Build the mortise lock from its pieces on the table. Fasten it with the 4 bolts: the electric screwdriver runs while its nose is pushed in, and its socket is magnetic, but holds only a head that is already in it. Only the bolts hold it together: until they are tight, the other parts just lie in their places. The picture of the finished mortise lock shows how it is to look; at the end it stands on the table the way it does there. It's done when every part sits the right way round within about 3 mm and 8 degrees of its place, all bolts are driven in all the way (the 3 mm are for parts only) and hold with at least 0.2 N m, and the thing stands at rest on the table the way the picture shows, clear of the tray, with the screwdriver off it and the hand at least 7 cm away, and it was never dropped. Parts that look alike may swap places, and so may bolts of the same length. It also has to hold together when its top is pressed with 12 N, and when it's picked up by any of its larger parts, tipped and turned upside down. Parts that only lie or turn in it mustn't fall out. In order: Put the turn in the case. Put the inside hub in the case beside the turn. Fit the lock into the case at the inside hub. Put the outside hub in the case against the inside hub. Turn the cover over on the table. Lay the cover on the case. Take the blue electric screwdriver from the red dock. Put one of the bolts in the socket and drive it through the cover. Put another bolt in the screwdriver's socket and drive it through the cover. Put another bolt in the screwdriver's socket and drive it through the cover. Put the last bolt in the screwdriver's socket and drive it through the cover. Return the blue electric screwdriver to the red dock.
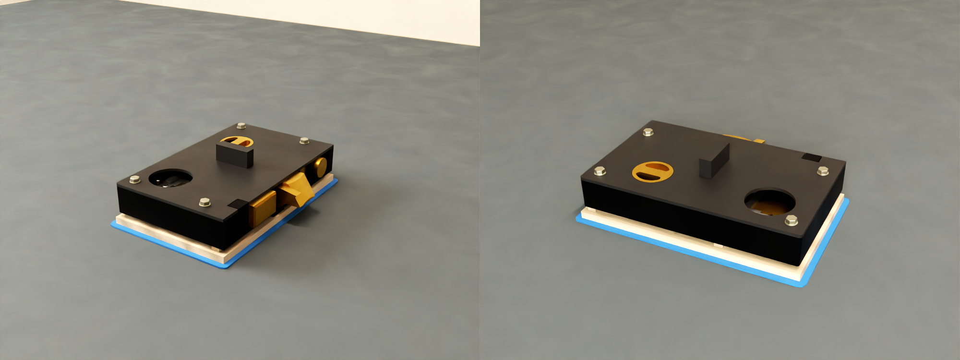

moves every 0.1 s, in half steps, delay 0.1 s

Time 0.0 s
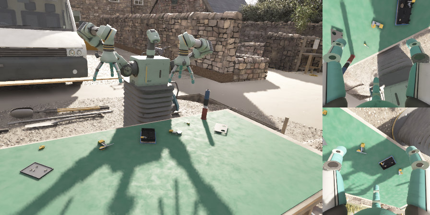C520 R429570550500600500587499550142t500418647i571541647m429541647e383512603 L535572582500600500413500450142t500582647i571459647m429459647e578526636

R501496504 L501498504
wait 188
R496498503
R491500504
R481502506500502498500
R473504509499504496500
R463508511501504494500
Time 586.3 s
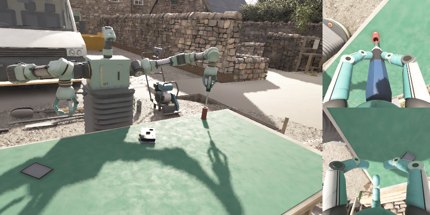C520 R387609503500600500462500407036t500474633i522513633m478513633e320565522 L594595637501600499595500531025t500521644i517493643m481489644e542554683

L499530506e505526503
L499542504
L499552504
L496558503
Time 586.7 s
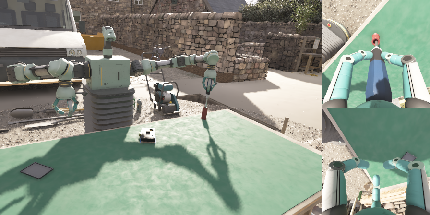C520 R387609503500600500462500407036t500474633i522513633m478513633e320565522 L594602637501600499595500531025t500521644i517493643m481489644e543559684

L496560501
L496560501
L496558501
L496548501
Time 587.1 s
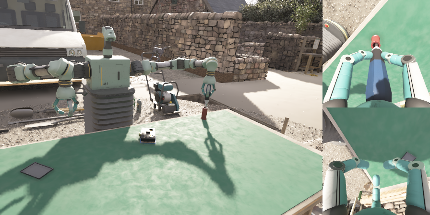C520 R387609503500600500462500407036t500474633i522513633m478513633e320565522 L594614637501600499595500531025t500521644i517493643m481489644e543564686

L496536501
L498522502
L496510501m533521473
hold
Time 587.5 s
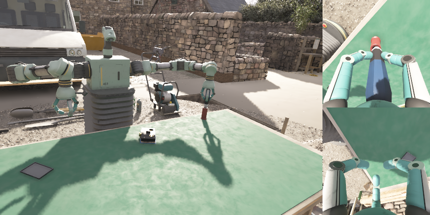C520 R387609503500600500462500407036t500474633i522513633m478513633e320565522 L594620637501600499595500531025t500521644i517493643m481489644e543566687

L496496501
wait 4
L498500500
L498504502
L496508503t500475486
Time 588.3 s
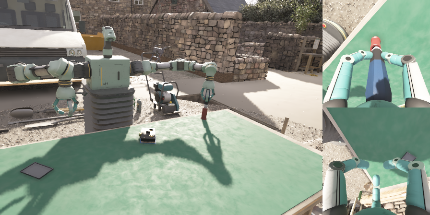C520 R386609503500600500462500407036t500474633i522513633m478513633e320565522 L594620637501600499595499531025t500521644i517493643m482489644e543566687

L498494500
hold
hold
hold
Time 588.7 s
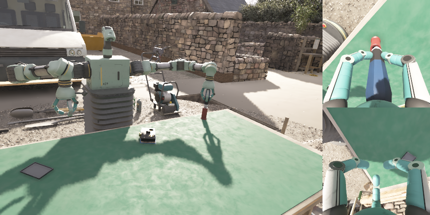C520 R387609503500600500462500407036t500474633i522513633m478513633e320565521 L594620637500600499595500531025t500521644i517493643m482488644e543566687

L496492503m533522473
hold
hold
L498496500t500483492i477510486m523516485
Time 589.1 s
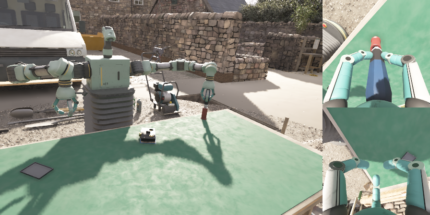C520 R387609503500600500462500407036t500474633i522513633m478513633e320565522 L594620637500600499595500531025t500521644i517493643m481488644e543566687

Lt500496498i494502497m506504497
Lt500501500i501500500m499500500
Lt500502500i501499500m499499500
hold
L496494503
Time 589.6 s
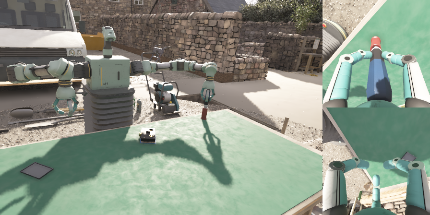C520 R387609503500600500462500407036t500474633i522513633m478513633e320565522 L594620637501600499595500531030t500524645i519492644m479487645e543566687

Lt500505500i506496500m496498500
Lt500513501i514490501m488494501
Li514490502m487494501
Lt500509501i509493502m491496501
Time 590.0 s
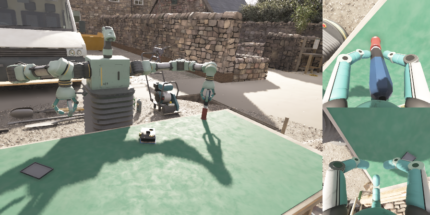C520 R387609503500600500462500407036t500474633i522513633m478513633e320565522 L594620638501600499595500531047t500532645i528486645m472483645e543566687

Lt500504501
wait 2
L498494500
L498490500
L496478501
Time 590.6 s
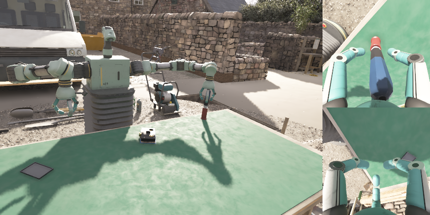C520 R387609503500600500462500407036t500474633i522513633m478513633e320565522 L594620638501600499595500531061t500538646i533481646m466481646e543566687

L496464501
L494442503
L496424503
L494406503
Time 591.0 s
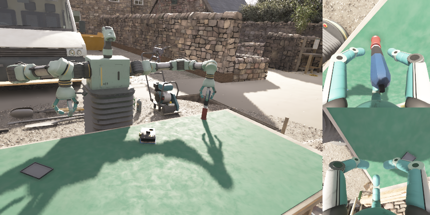C520 R387609503500600500462500407036t500474633i522513633m478513633e320565521 L594614638501600499595500531061t500538646i533481646m466481646e543564687

L496398503
L496396501
L496406501
L496426501
